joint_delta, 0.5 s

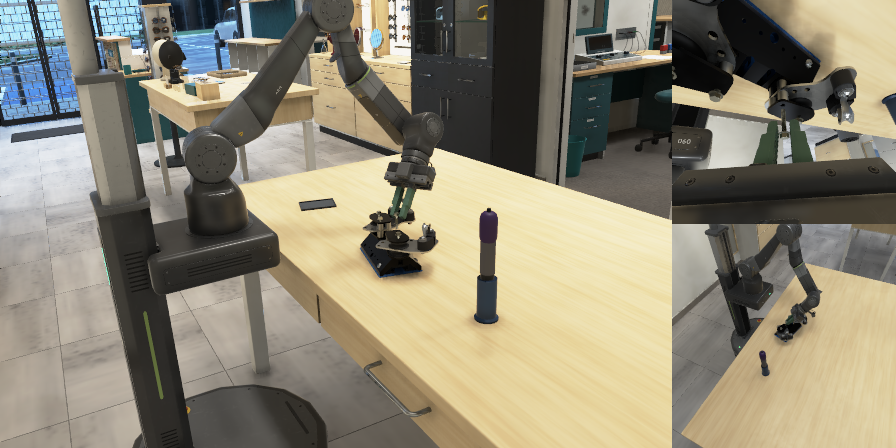R joints 9 53 88 -25 73 -25, 446 -211 132, -55 -32 -77, 50 -86 0, 13. Torso joints 480. Base. Camera -254 -1373 619, 39 85 -35, 90 -44 -7

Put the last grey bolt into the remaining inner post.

R499506500500495503487
